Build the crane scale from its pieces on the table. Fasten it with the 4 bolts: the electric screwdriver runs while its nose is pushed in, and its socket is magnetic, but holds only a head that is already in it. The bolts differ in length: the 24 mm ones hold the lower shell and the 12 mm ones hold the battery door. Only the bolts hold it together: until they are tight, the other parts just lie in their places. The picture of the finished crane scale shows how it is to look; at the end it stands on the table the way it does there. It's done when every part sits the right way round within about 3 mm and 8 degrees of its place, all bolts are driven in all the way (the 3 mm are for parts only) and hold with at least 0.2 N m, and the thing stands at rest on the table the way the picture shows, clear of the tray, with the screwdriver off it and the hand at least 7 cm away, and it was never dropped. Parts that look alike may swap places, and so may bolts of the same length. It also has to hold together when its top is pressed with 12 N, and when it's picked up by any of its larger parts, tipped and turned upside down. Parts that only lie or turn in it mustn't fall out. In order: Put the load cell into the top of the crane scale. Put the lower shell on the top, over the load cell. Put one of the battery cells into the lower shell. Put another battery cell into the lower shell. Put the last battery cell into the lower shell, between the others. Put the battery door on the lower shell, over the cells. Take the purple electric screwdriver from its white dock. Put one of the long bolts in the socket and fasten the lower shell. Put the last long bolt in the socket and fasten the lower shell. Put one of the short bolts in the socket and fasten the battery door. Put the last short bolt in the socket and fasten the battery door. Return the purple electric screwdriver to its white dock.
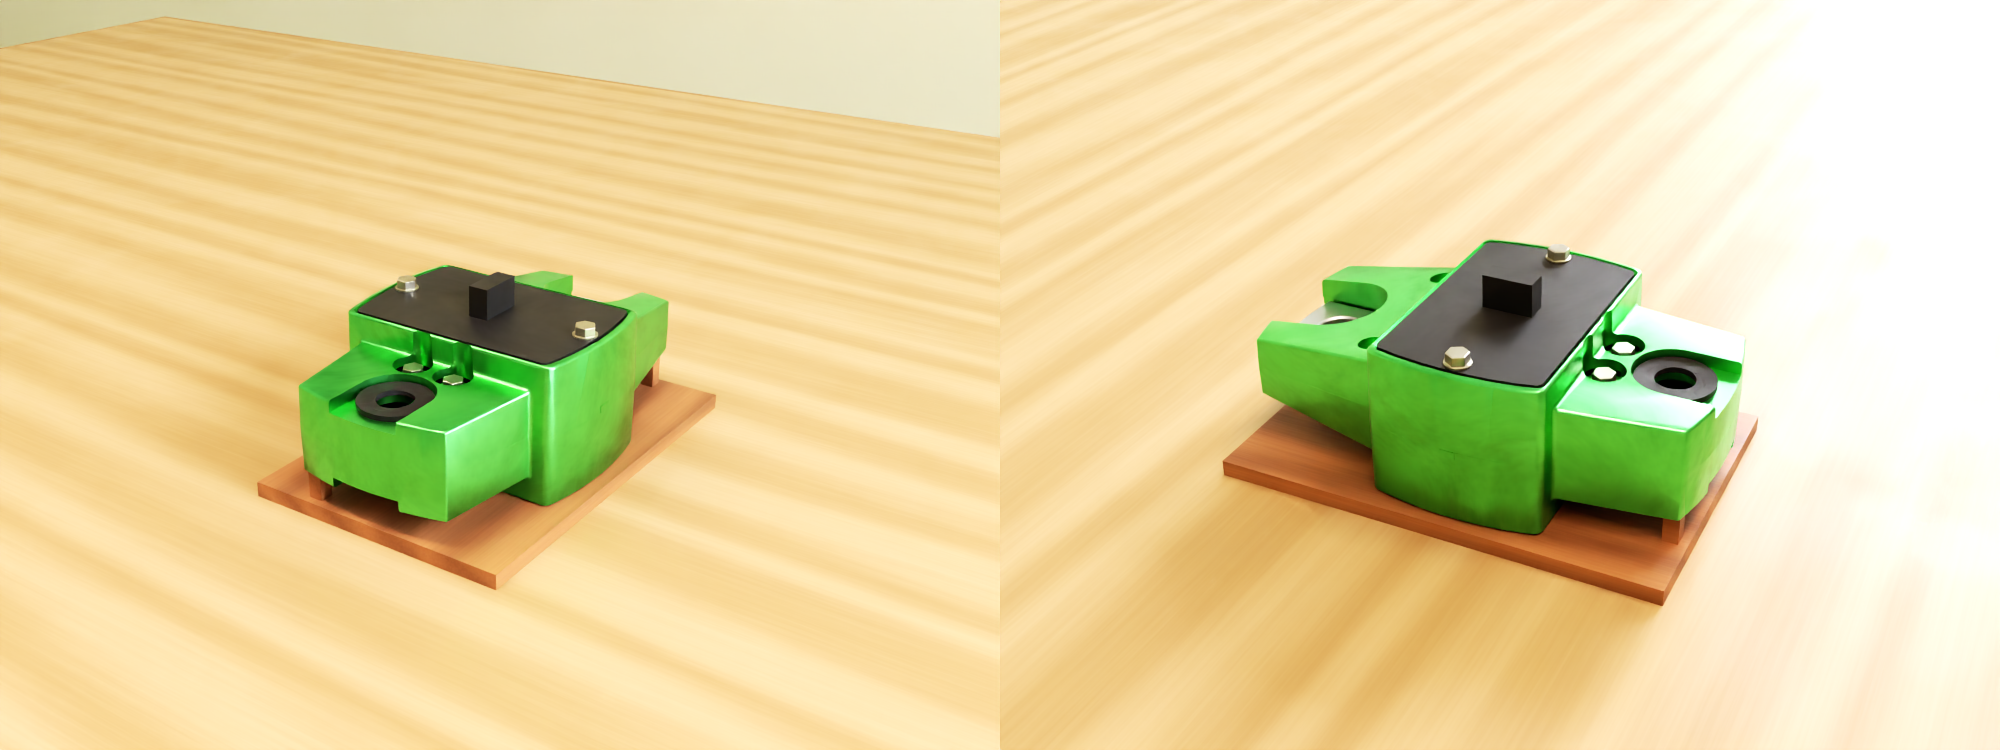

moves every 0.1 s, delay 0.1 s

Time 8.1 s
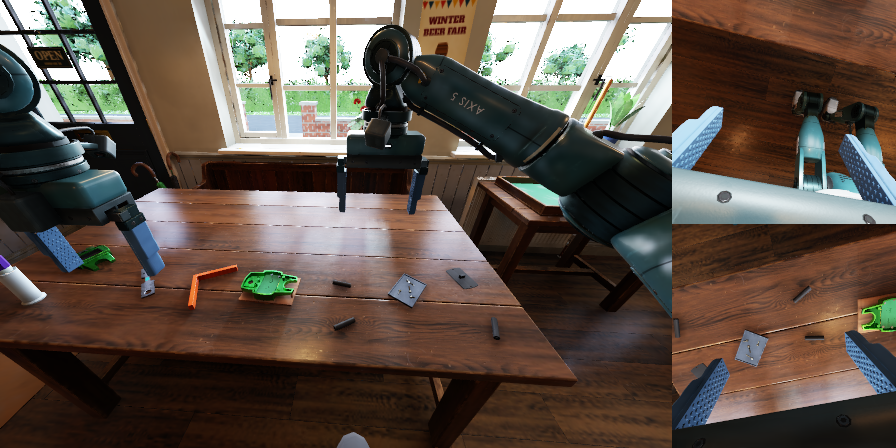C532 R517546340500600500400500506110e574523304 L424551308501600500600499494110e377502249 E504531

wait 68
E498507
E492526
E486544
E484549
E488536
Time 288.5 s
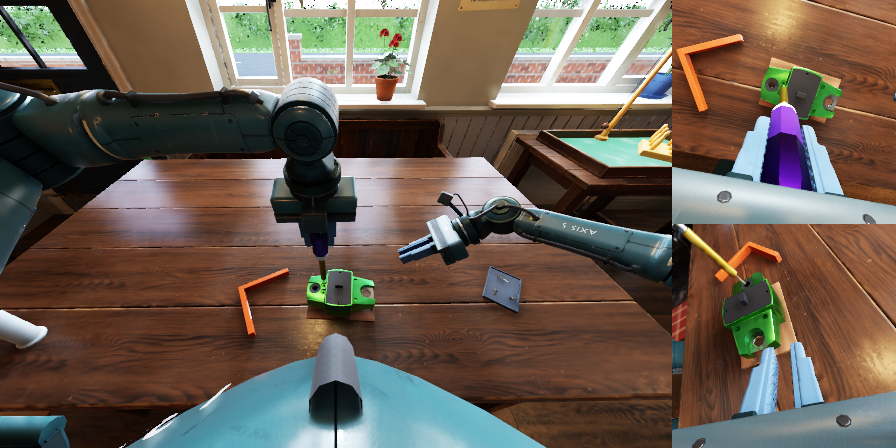C543 R540605336421561499516521597014e622550276 L492572319500599516600500502028e417522308 E500543

R559507502494511479500
R559507502494511479500
R560505502494511479500
R560504502494511478500
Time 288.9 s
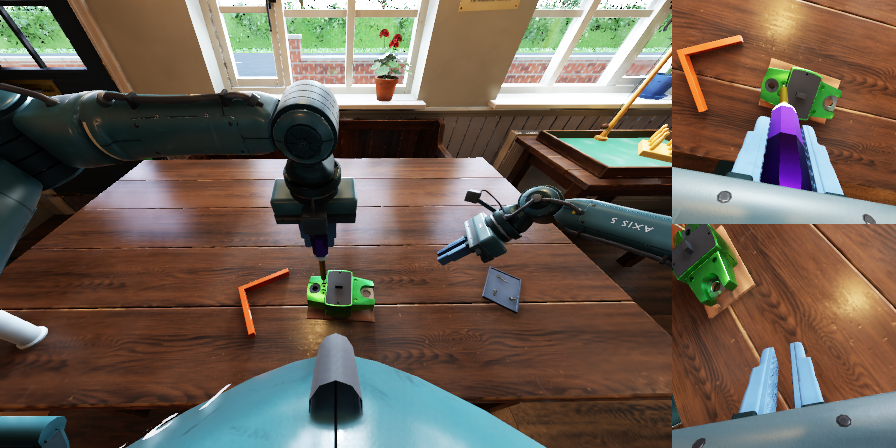C543 R568608337446584505540520589014e627542267 L492573319500599517600500502028e417522308 E500543

R560505502495511478500
R560504501495511479500
R561502500494512479500
R556504499494511480500e500494501
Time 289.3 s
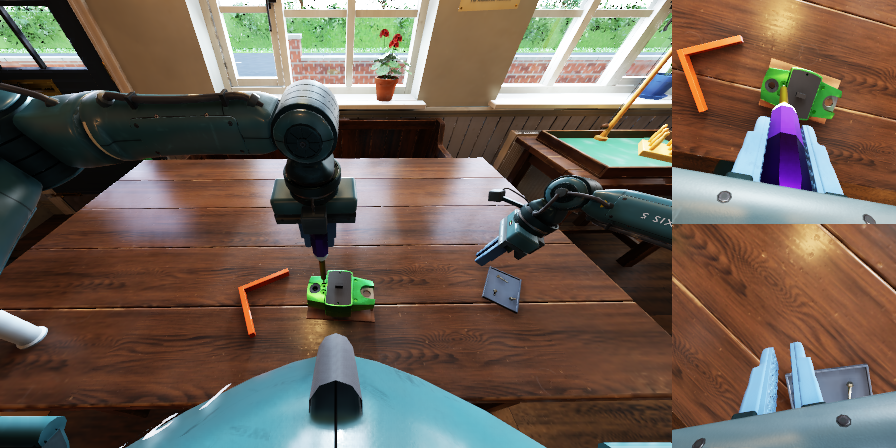C543 R593609338475597505559511580014e629540265 L492572319500599517600500502028e417522308 E500543

R549511499495509482500
R536519500497507487500
R521527500498504492500
R510528501499502496500
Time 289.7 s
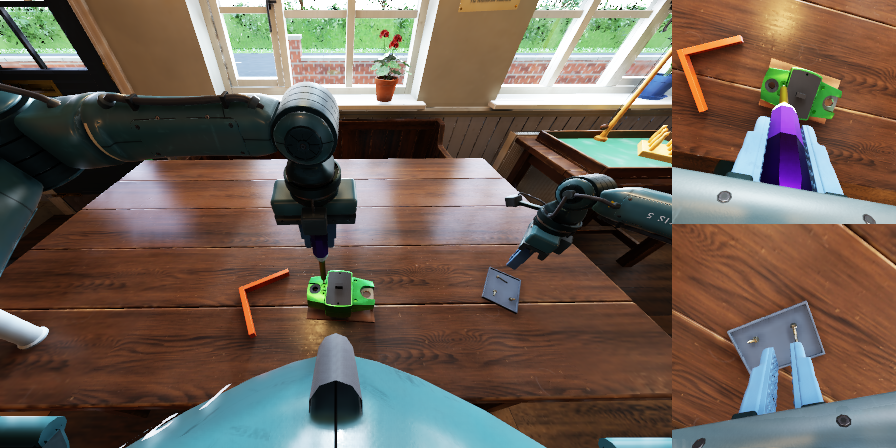C543 R610614338495600501570502572014e628540266 L492573319500599517600500502028e417522308 E500543

R503522501
R500513500
hold
hold
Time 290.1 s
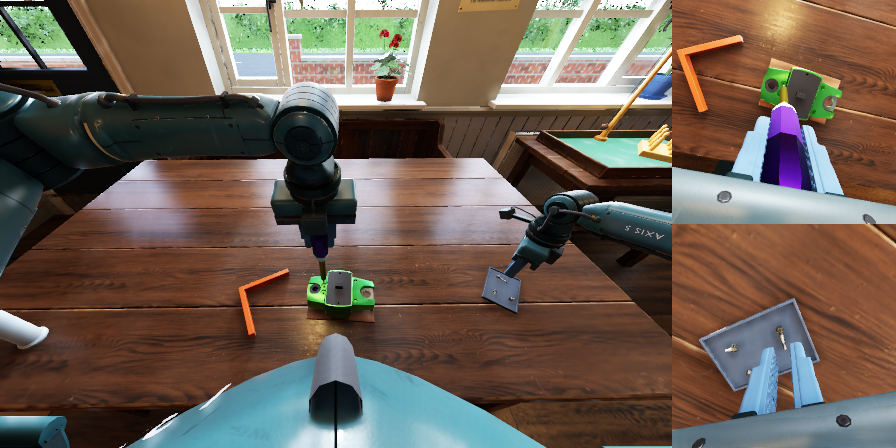C543 R613623338499600500571501570014e627542268 L492573319500599517600500502028e417522308 E500543

hold
hold
hold
hold
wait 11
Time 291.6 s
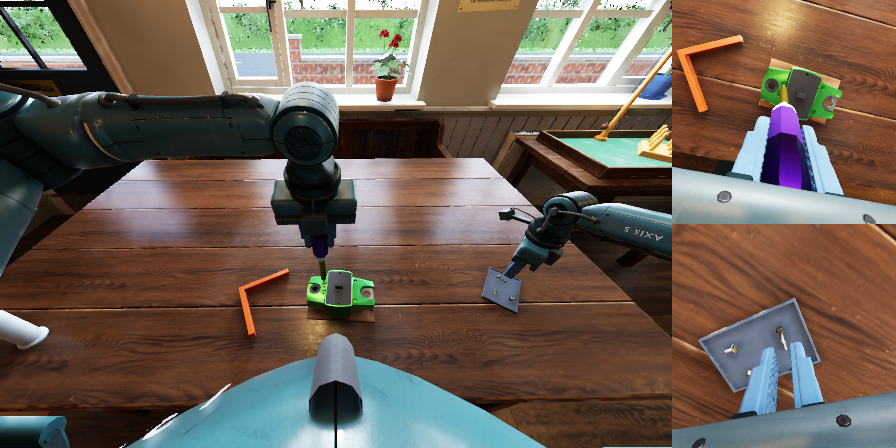C543 R613623338499600500571501570014e627542268 L492573319500599517600500502028e417522308 E500543

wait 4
L500500500
L500502500
L500504501
L500505501
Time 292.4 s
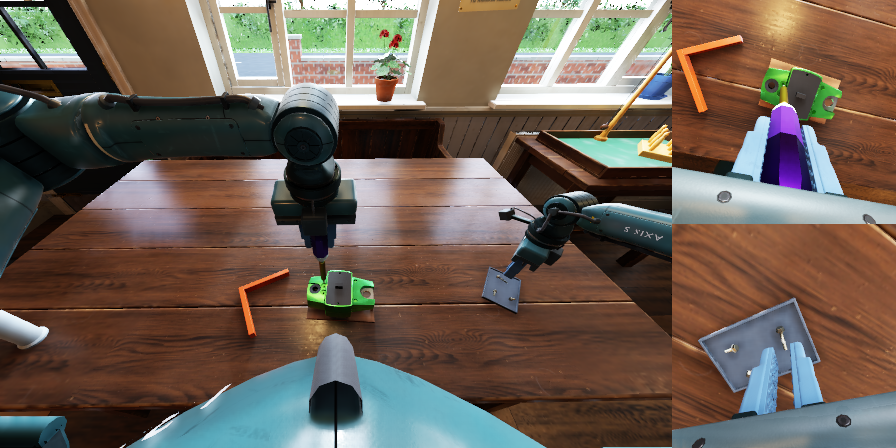C543 R613623338499600500571501570014e627542268 L492573319500599517600500502028e417523308 E500543

L500505502
L499505501
L499504502
L500504502
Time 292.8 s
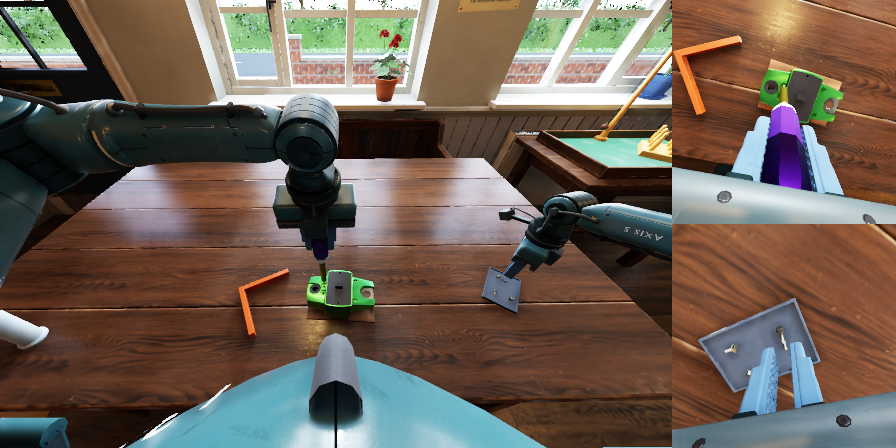C543 R613623338499600500571501570014e627542268 L492576320500599517600500502028e416524308 E500543

L500504502
L500503500
L500502499
L500502499
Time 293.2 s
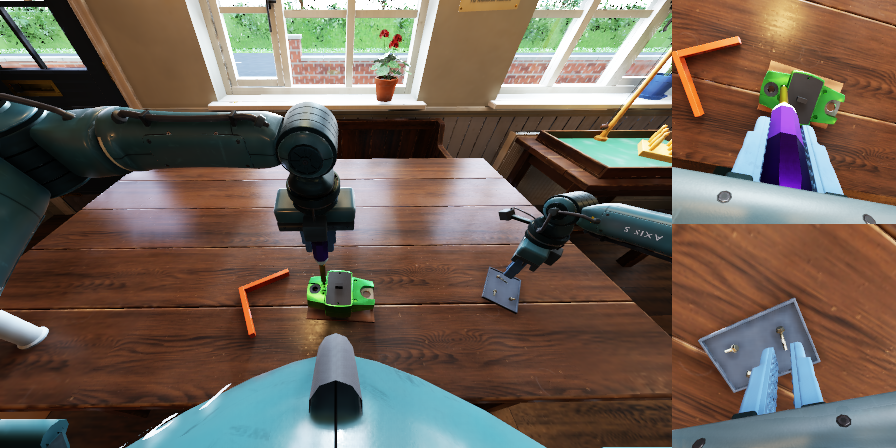C543 R613623338499600500571501570014e627542268 L491578320500599517600500502028e416525308 E500543

L500503500
L500503500
L500499500
hold
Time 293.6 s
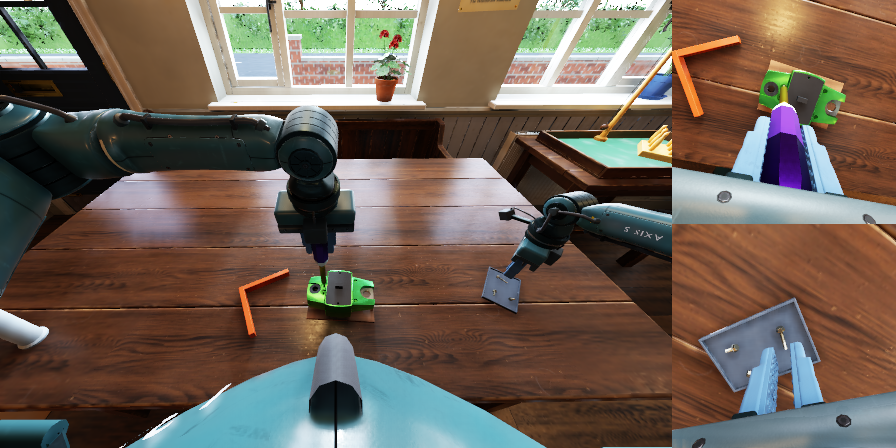C543 R613623338499600500571501570014e627542269 L492578320500598517600500502028e417525309 E500543

hold
hold
hold
hold
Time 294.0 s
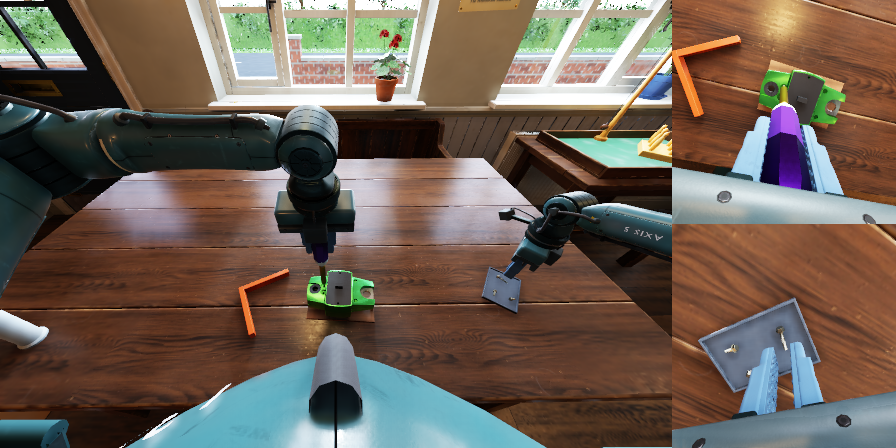C543 R613623338499600500571501570014e627542268 L492578320500599517600500502028e417525308 E500543

hold
L500500500
L500501499
hold
L500501498
hold
L500501498
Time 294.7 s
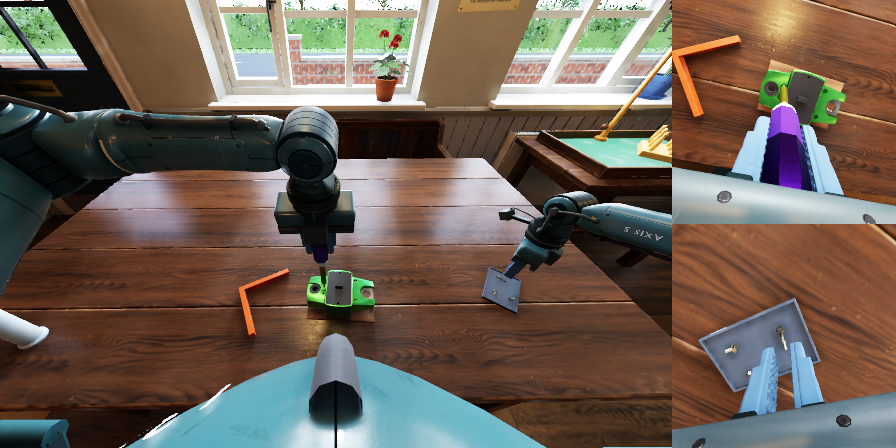C543 R613623338499600500571501570014e627542268 L492578320500598518600500502028e417525308 E500543

L500501498
hold
L500501502497500500500
L500499506495500500500
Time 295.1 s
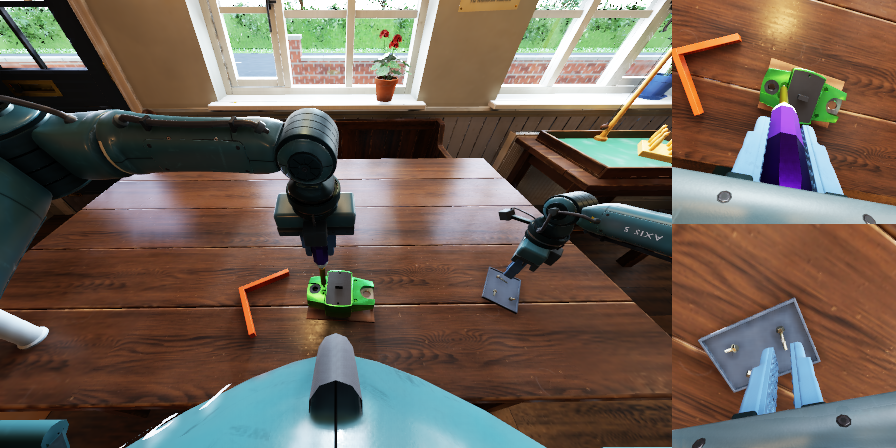C543 R613623338499600500571501570014e627542268 L492579319500598517600500502028e417526308 E500543

L500498509493500500500
L500498511493500499500
L500498511493500499500
L500498511493500500500
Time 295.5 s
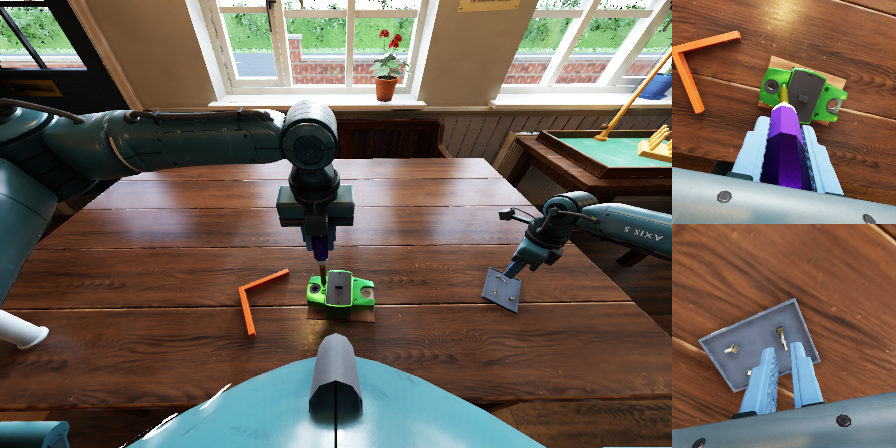C543 R613623338499600500571501570014e627542268 L491579322500600509600499502028e417527309 E500543

L500499509494500500500
L500500507496500500500
L500500504498500500500
hold
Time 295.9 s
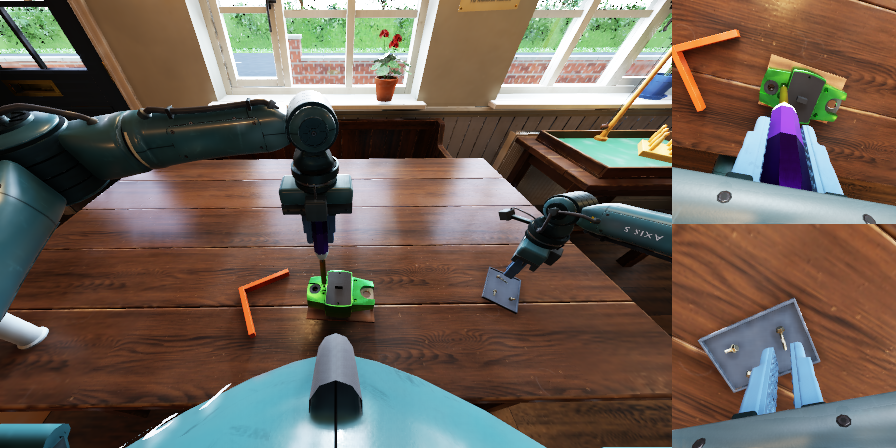C543 R613623338499600500571501570014e627542268 L491579327501600500600499502028e418528309 E500543

hold
hold
hold
L500500500
L500502500
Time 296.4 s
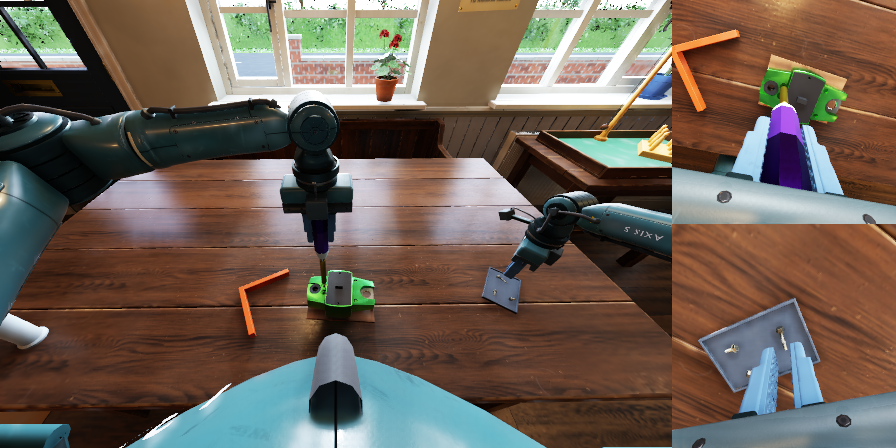C543 R613623338499600500571501570014e627542268 L491579327501600500600499502028e418529309 E500543

L500504500
L500505500
L500504500
hold
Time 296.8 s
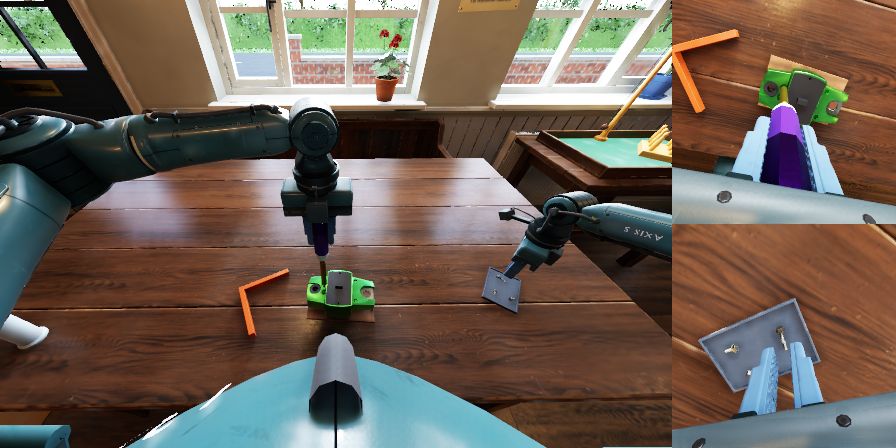C543 R613623338499600500571501570014e627542268 L491581327500600500600500502028e418529310 E500543

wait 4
L501501500
L501503500
L500505500
L500505500
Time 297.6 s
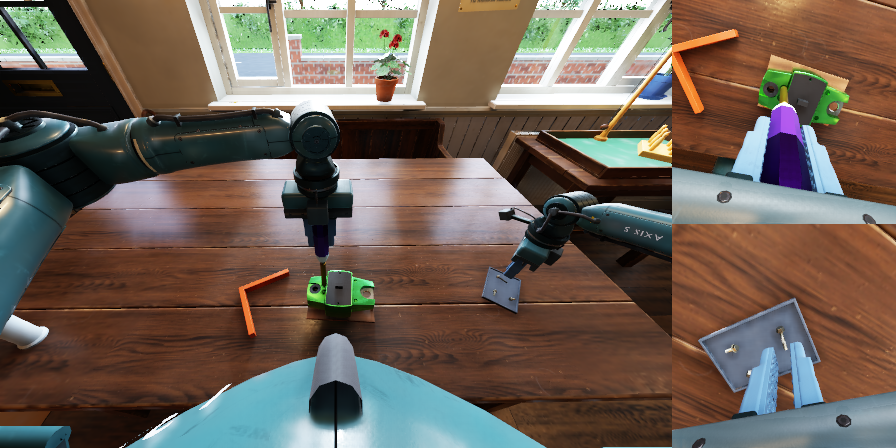C543 R613623338499600500571501570014e627542268 L492582327500600500600500503028e418530310 E500543

L500506500
hold
hold
hold
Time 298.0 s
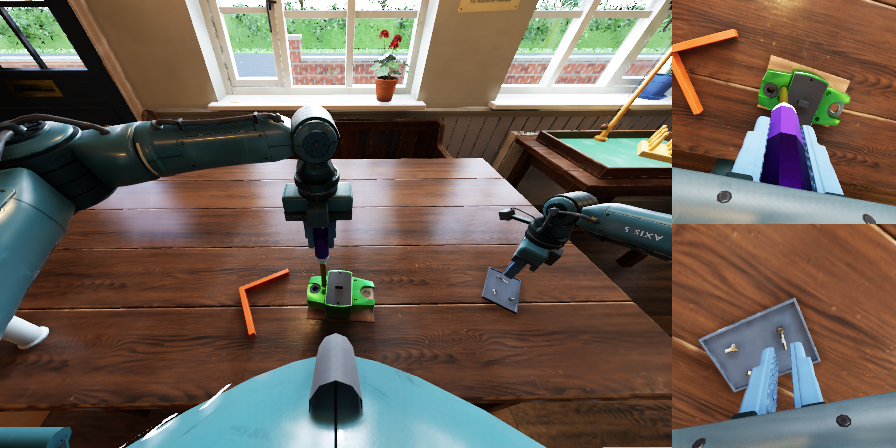C543 R613623338499600500571501570014e627542269 L492583327500600500600500503028e418531310 E500543

hold
L500504500
hold
L500505500
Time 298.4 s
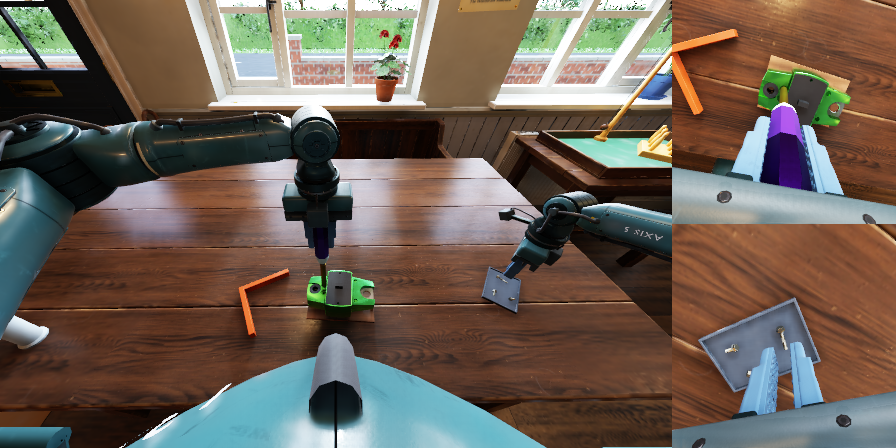C543 R613623338499600500571501570014e627542269 L492583327500600500600500503028e418531310 E500543

hold
hold
hold
hold
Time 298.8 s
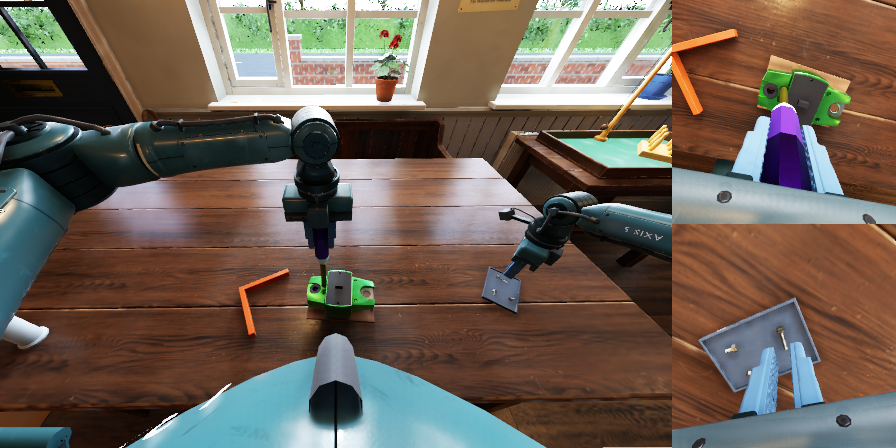C543 R613623338499600500571501570014e627542269 L492583327500600500600500503028e418531310 E500543

hold
hold
L500505500
hold
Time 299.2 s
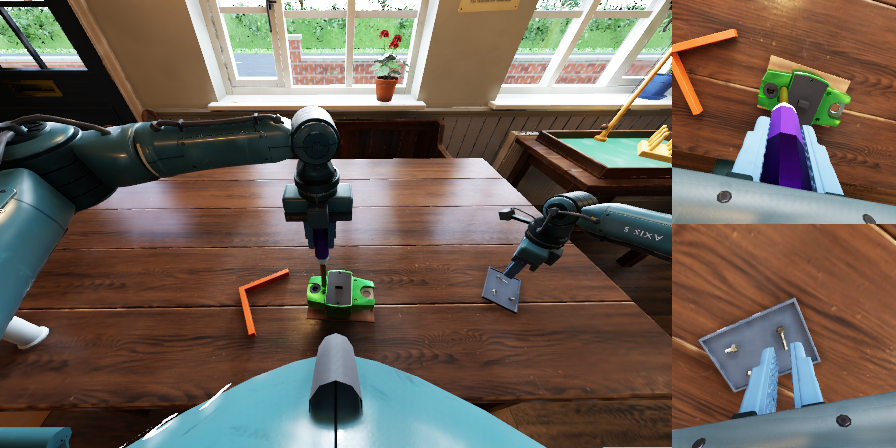C543 R613623338499600500571501570014e627542269 L492583327500600500600500503028e418531310 E500543

hold
hold
hold
hold
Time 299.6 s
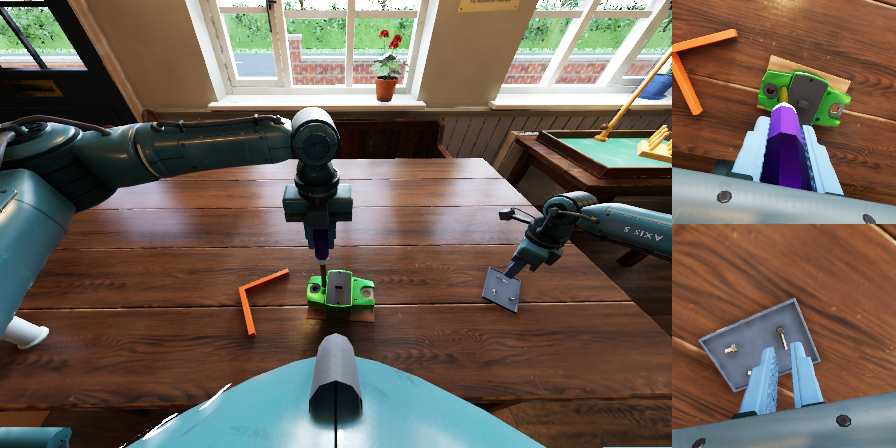C543 R613623338499600500571501570014e627542269 L492584327500600500600500503028e418531310 E500543

L500504501
hold
hold
L500505500
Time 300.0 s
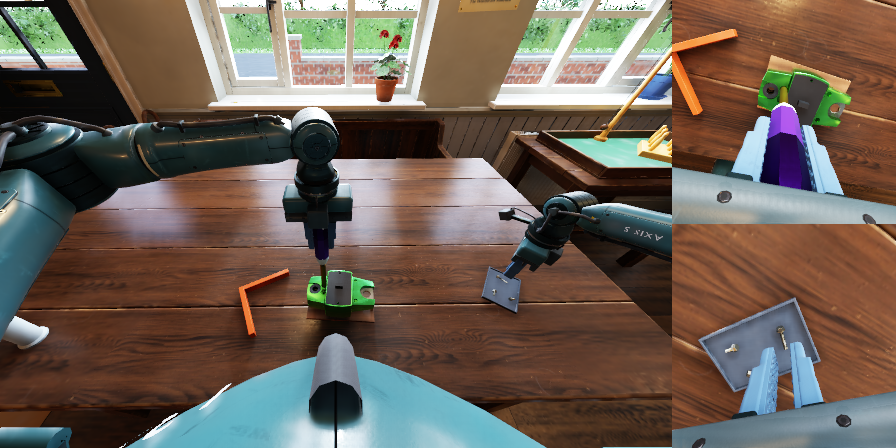C543 R613623338499600500571501570014e627542269 L492584327500600500600500503028e418531310 E500543

hold
L500504500
hold
hold
